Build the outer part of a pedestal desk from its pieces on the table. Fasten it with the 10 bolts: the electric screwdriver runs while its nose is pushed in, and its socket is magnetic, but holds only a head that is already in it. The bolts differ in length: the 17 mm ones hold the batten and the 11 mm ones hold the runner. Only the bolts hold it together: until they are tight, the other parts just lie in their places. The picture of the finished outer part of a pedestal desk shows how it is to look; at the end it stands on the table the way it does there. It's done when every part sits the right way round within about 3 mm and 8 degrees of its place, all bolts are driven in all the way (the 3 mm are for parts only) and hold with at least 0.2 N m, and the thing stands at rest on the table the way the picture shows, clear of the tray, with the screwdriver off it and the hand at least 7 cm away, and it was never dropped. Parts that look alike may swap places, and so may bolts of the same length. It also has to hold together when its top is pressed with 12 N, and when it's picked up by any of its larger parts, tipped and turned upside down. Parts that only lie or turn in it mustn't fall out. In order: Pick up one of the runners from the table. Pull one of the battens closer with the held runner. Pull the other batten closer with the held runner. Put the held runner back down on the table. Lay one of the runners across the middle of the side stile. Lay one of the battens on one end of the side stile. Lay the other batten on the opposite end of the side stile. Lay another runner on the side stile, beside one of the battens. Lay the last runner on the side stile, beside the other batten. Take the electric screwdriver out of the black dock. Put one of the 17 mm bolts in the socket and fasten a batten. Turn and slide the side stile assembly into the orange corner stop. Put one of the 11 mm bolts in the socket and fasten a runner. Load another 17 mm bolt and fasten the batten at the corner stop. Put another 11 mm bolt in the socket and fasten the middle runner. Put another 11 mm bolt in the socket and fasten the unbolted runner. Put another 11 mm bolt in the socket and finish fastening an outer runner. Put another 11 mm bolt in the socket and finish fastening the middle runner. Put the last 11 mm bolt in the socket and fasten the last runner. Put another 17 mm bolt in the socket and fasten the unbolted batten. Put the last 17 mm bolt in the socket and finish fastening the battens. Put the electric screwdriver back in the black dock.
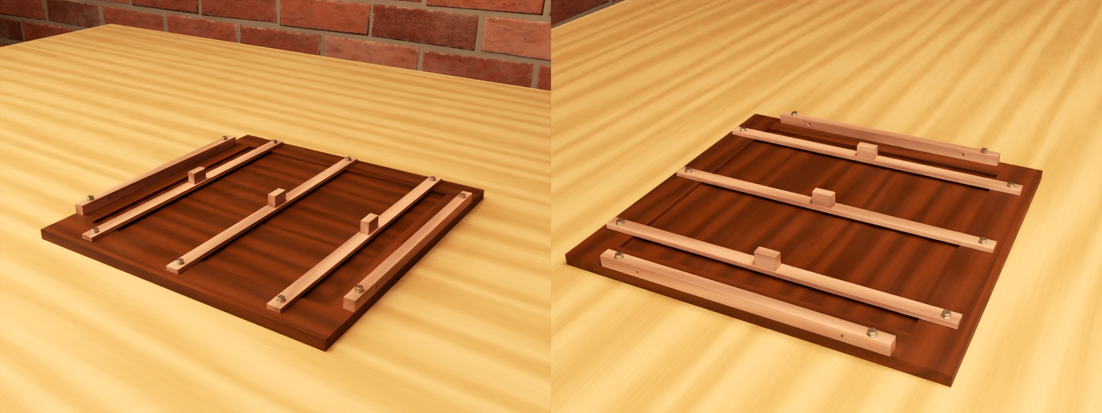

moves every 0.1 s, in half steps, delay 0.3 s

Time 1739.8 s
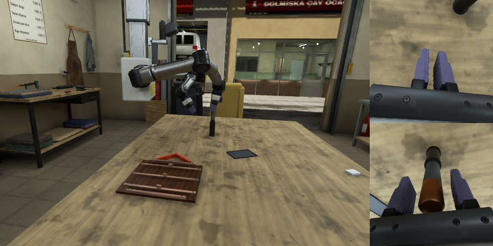C515 R551570620482598503517500599056e522489556 L520580651556582484473500404011e515511731

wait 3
R500494500
R500488500
R500476500
R500464500
R500448500
R500440500
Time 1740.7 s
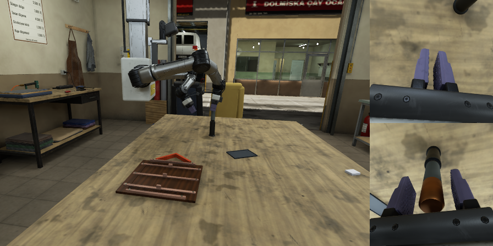C515 R551568620483598503517500599056e522488555 L520580651556582484473500404011e515511731

R500440500e487466497
R500448500
R500460500
R503474500
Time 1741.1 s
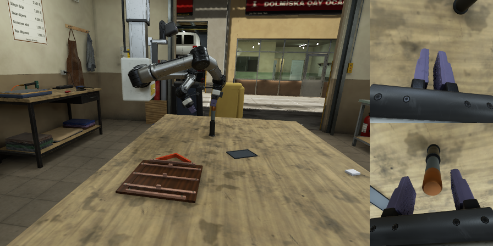C515 R551558620483598503517500599056e519482554 L520580651556582484473500404011e515511731

R501486501
hold
R500500500
hold
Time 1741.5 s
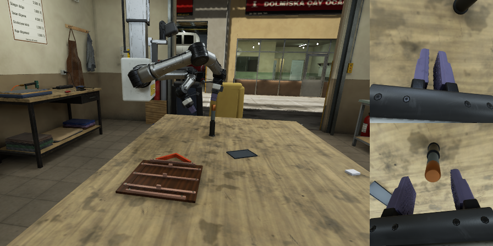C515 R552550620482598503517500599056e518479554 L520580651556582484473500404011e515511731

hold
hold
hold
hold
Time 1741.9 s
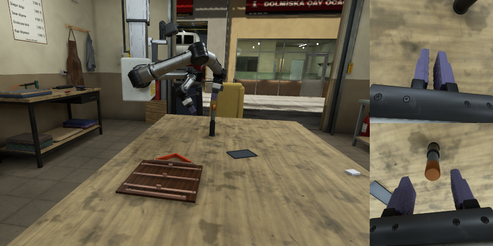C515 R552550620482598503517500599056e518479554 L520580651556582484473500404011e515511731

hold
hold
hold
hold
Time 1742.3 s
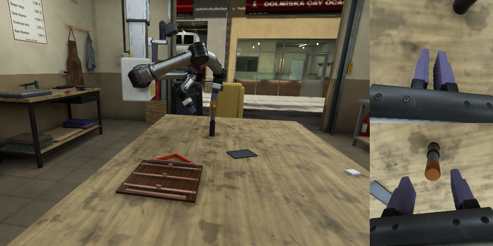C515 R552550620482598503517500599056e518479554 L520580651556582484473500404011e515511731

hold
hold
hold
hold
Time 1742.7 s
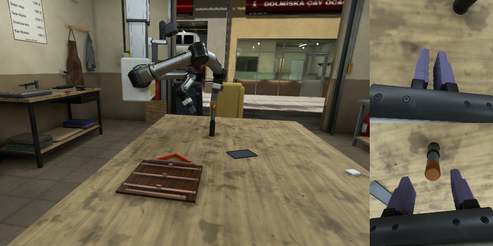C515 R552550620482598503517500599056e518479554 L520580651556582484473500404011e515511731

done
